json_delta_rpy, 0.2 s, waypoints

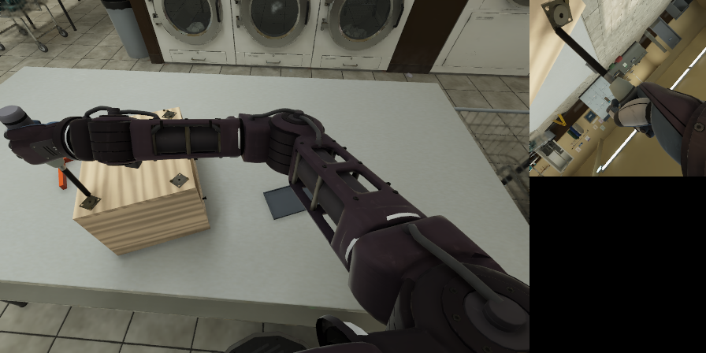R 593 176 339, 96 25 -10, -26 95 -14, 0, tips 30 53 86, 17 30 59, 5 29 59, -8 26 55, -18 25 54. Base. Head -26 51. Camera 120 -34 632, 56 -27 -78, -44 -90 0

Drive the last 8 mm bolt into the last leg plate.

{"arm": {"position": {"x": -0.7, "y": -0.1, "z": -2.4}, "rotation": {"roll": -0.1, "pitch": 0.1, "yaw": 0.0}, "thumb": {"thumb_x": -1.3, "thumb_y": 2.4, "thumb_z": -1.0}, "index": {"index_x": 1.6, "index_y": 9.0, "index_z": -13.0}, "middle": {"middle_x": -0.3, "middle_y": 9.0, "middle_z": -9.0}, "ring": {"ring_x": -1.8, "ring_y": 10.1, "ring_z": -9.9}, "little": {"little_x": -0.4, "little_y": 9.2, "little_z": -13.9}}, "head": {"pan": 0.1, "tilt": 0.0}}
